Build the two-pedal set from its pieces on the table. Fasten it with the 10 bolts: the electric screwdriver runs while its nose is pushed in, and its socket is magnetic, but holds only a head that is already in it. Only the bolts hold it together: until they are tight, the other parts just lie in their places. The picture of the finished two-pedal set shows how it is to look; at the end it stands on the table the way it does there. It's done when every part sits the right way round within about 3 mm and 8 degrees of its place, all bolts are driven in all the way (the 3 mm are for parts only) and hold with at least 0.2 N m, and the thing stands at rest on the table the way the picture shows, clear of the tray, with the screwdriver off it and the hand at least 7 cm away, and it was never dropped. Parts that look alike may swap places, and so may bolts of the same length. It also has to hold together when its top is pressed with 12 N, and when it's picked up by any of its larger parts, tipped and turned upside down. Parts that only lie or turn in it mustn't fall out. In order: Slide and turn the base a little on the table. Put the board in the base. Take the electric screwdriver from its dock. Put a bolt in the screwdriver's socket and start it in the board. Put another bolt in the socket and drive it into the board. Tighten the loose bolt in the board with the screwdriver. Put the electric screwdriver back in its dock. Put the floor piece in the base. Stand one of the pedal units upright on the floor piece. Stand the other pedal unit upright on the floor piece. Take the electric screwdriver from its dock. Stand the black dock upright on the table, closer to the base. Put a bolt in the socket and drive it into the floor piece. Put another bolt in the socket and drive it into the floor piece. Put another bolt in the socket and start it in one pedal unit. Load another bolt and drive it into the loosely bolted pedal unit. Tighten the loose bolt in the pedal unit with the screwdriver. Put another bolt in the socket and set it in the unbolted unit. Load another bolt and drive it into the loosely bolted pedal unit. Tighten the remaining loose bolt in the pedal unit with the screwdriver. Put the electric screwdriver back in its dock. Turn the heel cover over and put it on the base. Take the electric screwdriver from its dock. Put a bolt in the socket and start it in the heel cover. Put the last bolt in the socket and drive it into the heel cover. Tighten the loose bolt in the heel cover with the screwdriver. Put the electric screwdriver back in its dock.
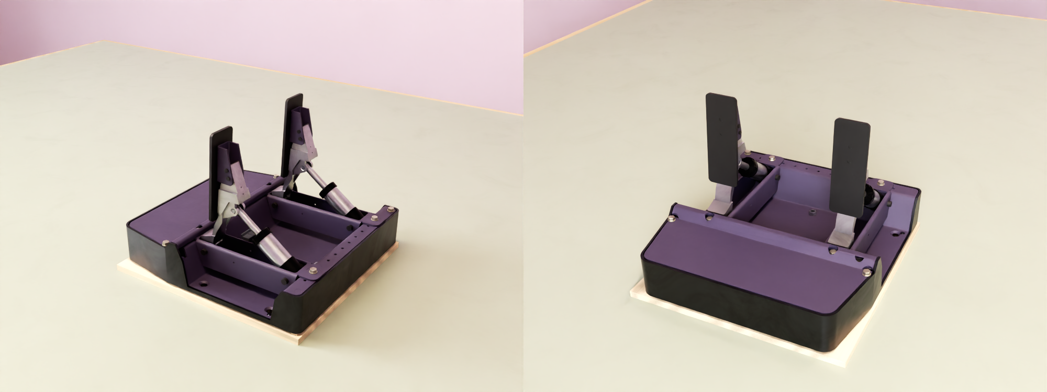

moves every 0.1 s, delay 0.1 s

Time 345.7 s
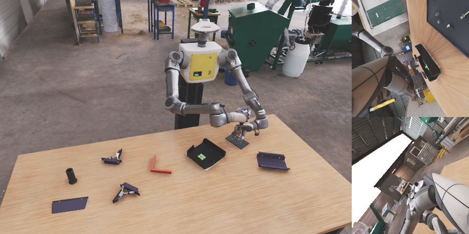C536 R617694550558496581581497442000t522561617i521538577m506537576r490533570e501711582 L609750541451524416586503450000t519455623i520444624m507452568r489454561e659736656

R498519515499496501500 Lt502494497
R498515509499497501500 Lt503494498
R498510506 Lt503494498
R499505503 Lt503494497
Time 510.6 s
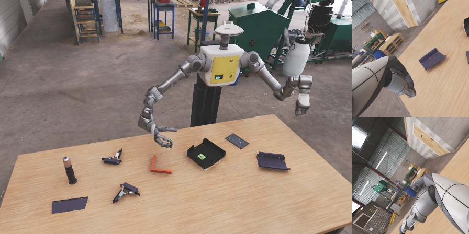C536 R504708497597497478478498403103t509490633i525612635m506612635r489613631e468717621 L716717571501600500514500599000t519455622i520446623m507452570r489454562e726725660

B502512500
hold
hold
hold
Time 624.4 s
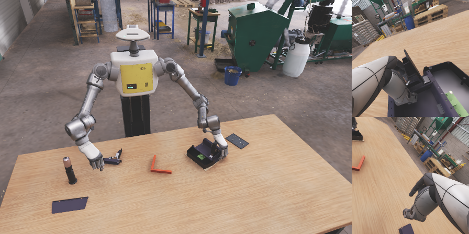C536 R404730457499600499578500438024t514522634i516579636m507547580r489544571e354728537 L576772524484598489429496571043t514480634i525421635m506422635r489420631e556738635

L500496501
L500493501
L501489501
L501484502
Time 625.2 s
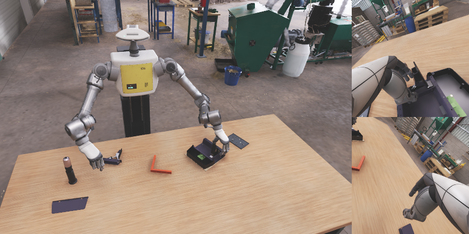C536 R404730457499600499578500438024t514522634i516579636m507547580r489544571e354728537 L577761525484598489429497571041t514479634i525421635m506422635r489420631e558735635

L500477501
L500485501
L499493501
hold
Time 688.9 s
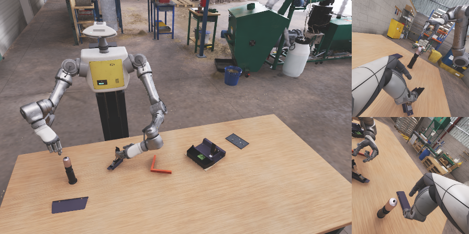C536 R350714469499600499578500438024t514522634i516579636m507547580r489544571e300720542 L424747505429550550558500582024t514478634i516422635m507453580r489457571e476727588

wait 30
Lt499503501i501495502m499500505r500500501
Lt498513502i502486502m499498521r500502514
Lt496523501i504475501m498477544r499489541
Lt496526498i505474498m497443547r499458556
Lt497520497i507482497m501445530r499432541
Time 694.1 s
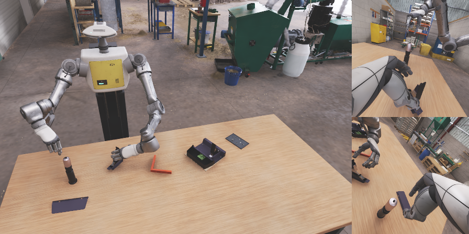C536 R350714469499600499578500438024t514522634i516579636m507547580r489544571e300720542 L422751505446567552577513563068t512491634i525409636m507405636r489405631e471721581

L494502501488513497500t501491500i500505500m500506500r500506500
L494503502488513497500t500498500i500503500m500505500r500505500
L495503502489514496500t500498500m500504500r500504500e492484486
L494503502489514496500t500498499i500504499m500502499e494481485
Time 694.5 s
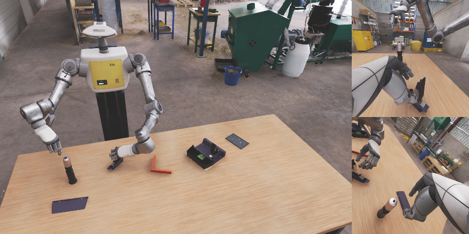C536 R350715469499600499578500438024t514522634i516579636m507547580r489544571e300720542 L420753504459577548588519544048t513481634i525418636m507416636r489416631e467717576

L494503501489514496500t501490499i499507499m500503499
L495504502489514497500t501484497i499509498m500505499
L494504502489515497500t500501500i500497500m500501500e491487488
L494504502489515497500t499507501
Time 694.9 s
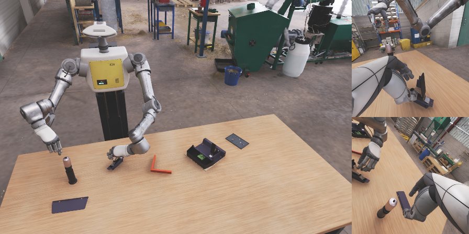C536 R350715469500600499578500438024t514522634i516579636m507547580r489544571e300720542 L417756504473586542596520521033t515472633i524425635m507420635r489419631e465712572

L495504502490514496500e492486489
L495504502490514497500
L495504502490515497500
L494505503490515497500
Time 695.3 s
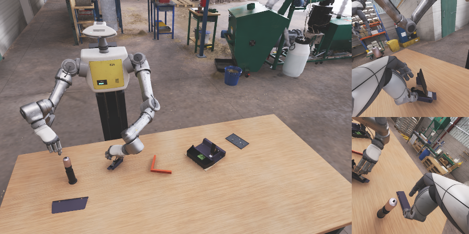C536 R350714469500600499578500438024t514522634i516579636m507547580r489544571e300720542 L415758504484593533598517497043t514479634i525419635m507420635r489419631e462707569

L494505502490515496500
L495504503490515497500e491493493
L495503503490515497500e495490493
L496504502491515497500
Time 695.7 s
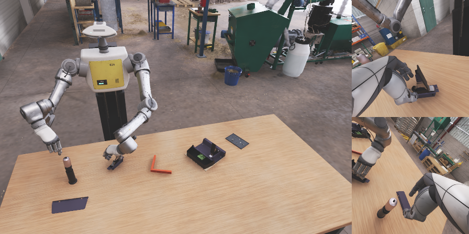C536 R350714469500600499578500438024t514522634i516579636m507547580r489544571e300720542 L413761504494598521596511473043t514479634i525419635m507420635r489419631e459706567

L496507502492514497500
L496511503493513497500
L497514503494509498500
L499516503496506498500
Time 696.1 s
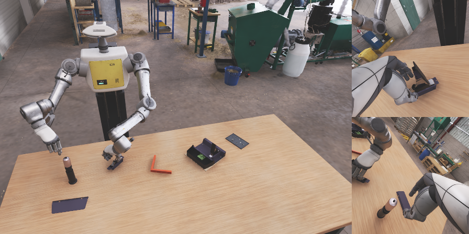C536 R350715469500600499578500438024t514522634i516579636m507547580r489544571e300720542 L411765504502600508587502451043t514479634i525419635m507420635r489419631e456705566

L500514503498503499500
L501510503
L501505503
hold
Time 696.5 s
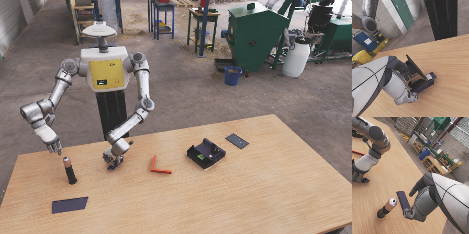C536 R350715469500600499578500438024t514522634i516579636m507547580r489544571e300720542 L411771504503600506585500448043t514479634i525419635m507420635r489419631e454707567

hold
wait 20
L500500502
L501503502
L501507502
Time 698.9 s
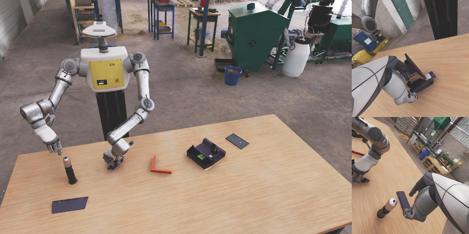C536 R350714469500600499578500438024t514522634i516579636m507547580r489544571e300720542 L411772504503600506586500448043t514479634i525419635m507420635r489419631e454707567

L501510503500501500500
L501510504
L501507503
L501504503499500500500
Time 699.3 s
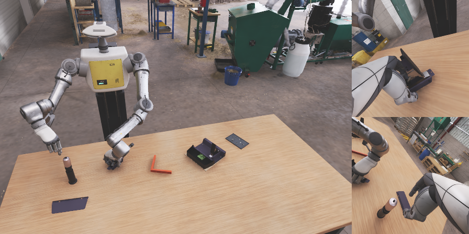C536 R350715469500600499578500438024t514522634i516579636m507547580r489544571e300720542 L411776505503600506585500447043t514479634i525419635m507420635r489419631e452708567

hold
hold
hold
hold
hold
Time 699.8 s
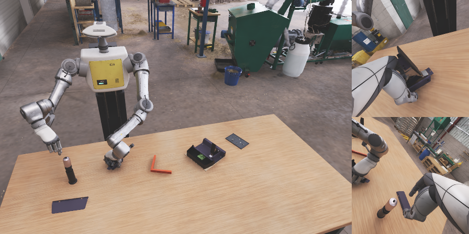C536 R350715469500600499578500438024t514522634i516579636m507547580r489544571e300720542 L411777505503600505585500447043t514479634i525419635m507420635r489419631e452708567

hold
Lt500499500r500501500
Lt501495500i500503500m500504500r500505500
Li500504500
Lt501496500m500504500r500505500
Lt501497500i500504500m500504500r500505500
Lt500497500i500504500m500504500r500505500
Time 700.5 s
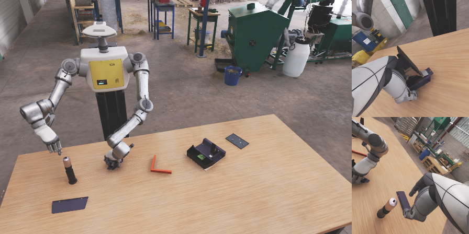C536 R350714469500600499578500438024t514522634i516579636m507547580r489544571e300720542 L411777505503600505585500447035t515474634i525423635m507424635r489424631e452708567

Lt500497500m500504500r500505500
Lt500497500i500503500m500504500r499500500
Lt501497500i500503500m500504500
Lt501496500i500503500m500504500r500499500
Lt500501500i500504500m500499500
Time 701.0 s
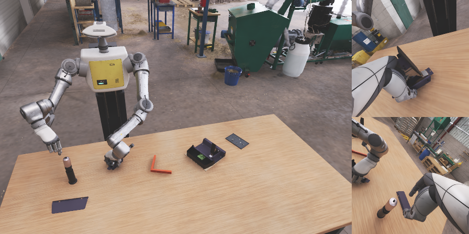C536 R350714469500600499578500438024t514522634i516579636m507547580r489544571e300720542 L411777505503600505585500447025t515470634i525429635m507429636r489427632e452708567

hold
Lt500496499i500501500m500502499r500501500
Lt502481495i499507497m500507498r500503499
Lt503469490i498515495m499510497r500505499
Lt504466486i498518493m499511496r500505498
L500498502t503467487
Lt503467487m500511496r500505499
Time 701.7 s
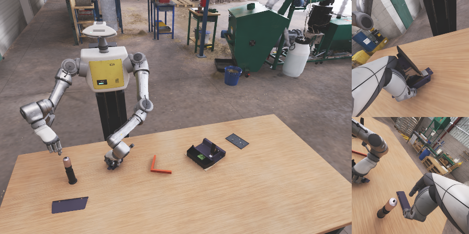C536 R350715469500600499578500438024t514522634i516579636m507547580r489544571e300720542 L412777505503600505585500447021t516468634i525431635m506430635r489428631e452708567

Lt503467487i498518494r500504499
Lt503467486
Lt503467486r500505499
Lt503467486
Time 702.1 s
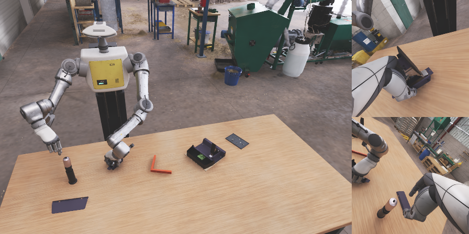C536 R350714469500600499578500438024t514522634i516579636m507547580r489544571e300720542 L411777505504600505585500447021t516468634i525431635m507431635r489429631e452708567

Lt503467487
Lt503467487
Lt503467487
Lt503467487
Lt503467487
Lt502467487
Lt502467487
Lt502467487
Lt502467487
Lt502467487
Lt502467487
Lt502467487
Lt502467487
Lt502467487
Lt502467487
Lt502467487
Lt502467487
L500497502t502467487
L500494502t502467487
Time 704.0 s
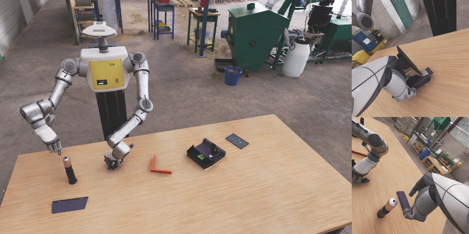C536 R350715469500600499578500438024t514522634i516579636m507547580r489544571e300720542 L411777505504600505585500447021t516468634i525431635m507431635r489429631e452708567

L502489502500499500500t501467487
L504484503500498500500t501467486
L510482505500495501500t501467486e522500505
L517484508500491501500t501467486r500505499
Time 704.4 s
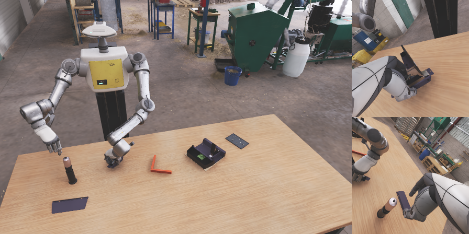C536 R350715469500600499578500438024t514522634i516579636m507547580r489544571e300720542 L413772505503600505587500450021t516468634i525431635m507431635r489430631e458709568

L525488511500486502500t501468487
L531491512499483502500t501468487
L534494513499482502500t501468486r500505498
L534494513500481502500t501467486
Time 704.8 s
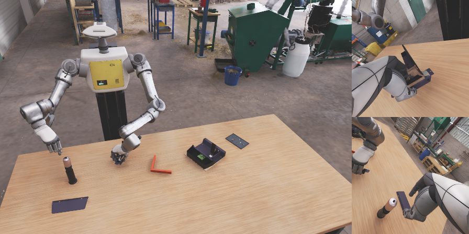C536 R350714469500600499578500438024t514522634i516579636m507547580r489544571e300720542 L423768508501600504595501468021t516468634i525431635m507431635r489430632e472713575

L534494513500481502500t501467487
L534495512500481502500t501468487
L534495512500481502500t501467487
L534495512500481501500t501467486r500504499
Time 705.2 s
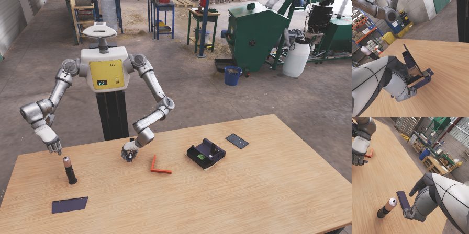C536 R350714469500600499578500438024t514522634i516579636m507547580r489544571e300720542 L439766513496600504600504499021t516468634i525431635m507431635r488431631e490719591

L534496513500481501500t500467486
L534496513500482502500t500467487e523502531
L535496513500482501500t500468487
L536495513500481501500t500468486
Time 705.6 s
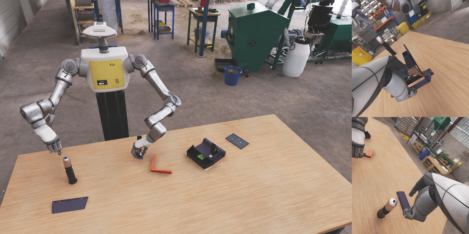C536 R350714469500600499578500438024t514522634i516579636m507547580r489544571e300720542 L454765517494600502596505526021t516468634i525431635m507431635r488431631e501720605

L535495514500481501500t500467487
L535494514500481501500t500467487
L534495514500481501500t500467487
L533496514500481501500t500467486
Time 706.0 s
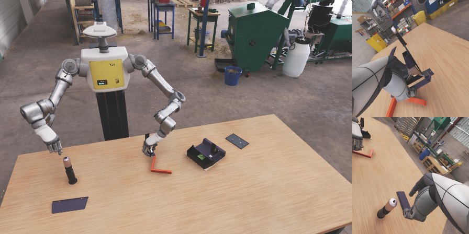C536 R350714469500600499578500438024t514522634i516579636m507547580r489544571e300720542 L467763522492600501587506549021t516468634i525431635m507431635r488431631e507721616

L533496513500481501500t500467486
L533495512500481500500t500467486
L532495512500482500500t500467487
L531495513501482501500t499467487
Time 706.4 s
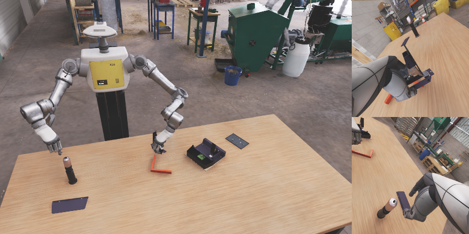C536 R350714469499600499578500438024t514522634i516579636m507547580r489544571e300720542 L482762526491600498570507572021t516468634i525431635m507431635r488431631e513721629

L532494513501481501500t499468486m500511495
L532494513500481500500t499467486
L532494513501481500500t499467487
L532494512501481500500t499467486m499511496
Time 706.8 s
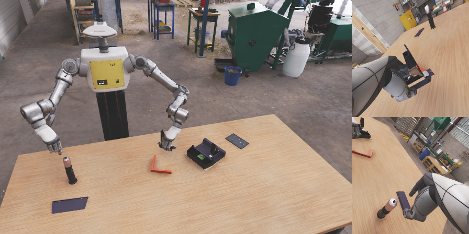C536 R350714469499600499578500438024t514522634i516579636m507547580r489544571e300720542 L496760531491600497547507588021t516468634i525431635m507431635r488431631e516721640

L533493512501481500500t499467486
L532493512501481500500t499467486i498517494
L532494512501481500500t499467486
L531495512501481499500t499467486
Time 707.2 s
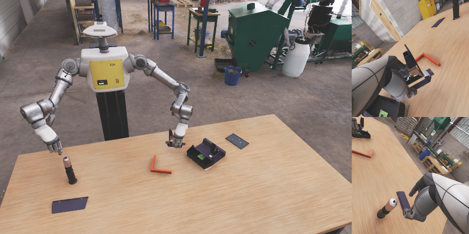C536 R350714469499600499578500438024t514522634i516579636m507547580r489544571e300720542 L510758535491600496521506598021t516468634i524431635m506431635r488431631e517720648

L532495512501481499500t499468487e497504509
L532494512501481500500t499468487
L533495512501481500500t498468487
L533496513502481500500t498468486
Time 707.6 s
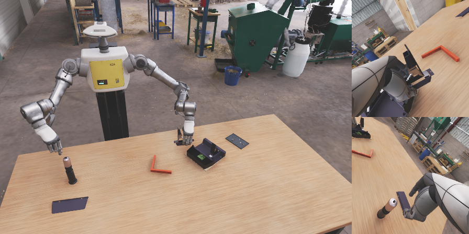C536 R350714469499600499578500438024t514522634i516579636m507547580r489544571e300720542 L524756539492600495493504600021t516468634i524431635m506431635r488431631e517721653

L532496513502481500500t498468486
L532496512502481500500t498468487
L531496511502481499500t498468487
L531495510502481499500t498468487r501504499
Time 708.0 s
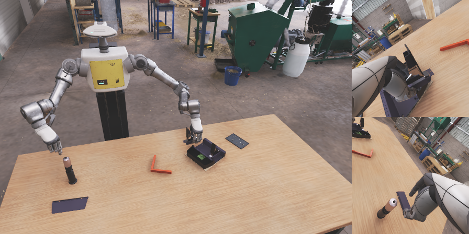C536 R350714469499600499578500438024t514522634i516579636m507547580r489544571e300720542 L539755544493600496466502594021t516468634i524431635m506431635r488431631e517721656

L530495510502482500500t498468487
L530496511502483500500t498468487
L526500511502485499500t498468487
L519507508501488499500t498468487
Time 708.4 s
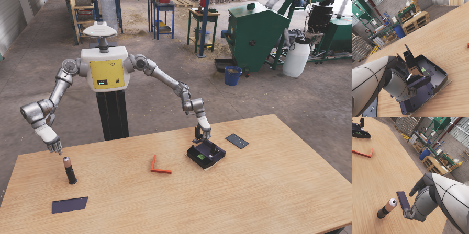C536 R350714469499600499578500438024t514522634i516579636m507547580r489544571e300720542 L553755548494600497441499580021t516468634i524431635m506431635r489431631e517721655

L511513504501493500500t498468487
L505516502501497500500t497468487
L501514501500499499500t497468487
L499510500t497468487
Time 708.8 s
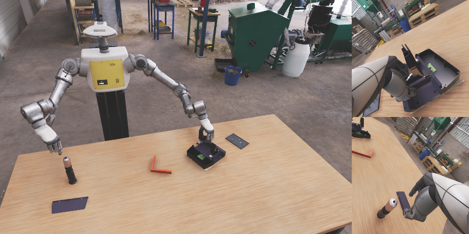C536 R350714469499600499578500438024t514522634i516579636m507547580r489544571e300720542 L557761549494600497435498576021t516468634i524431635m506431635r489431631e515724654

L498505500t497468487
Lt497468487
Lt497468487
Lt497468487
Lt497468487
Lt497468487
